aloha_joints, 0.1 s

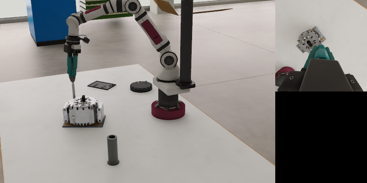R joints 21 27 83 -14 75 -68, 442 -144 997, 15 7 -99, 37 -93 -1, 31. Camera 748 1583 1561, -32 -87 -36, -93 36 -2
[0.375, 0.476, 1.441, -0.242, 1.316, -1.179, 0.39]

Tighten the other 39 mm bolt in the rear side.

[0.373, 0.479, 1.450, -0.240, 1.301, -1.172, 0.00]
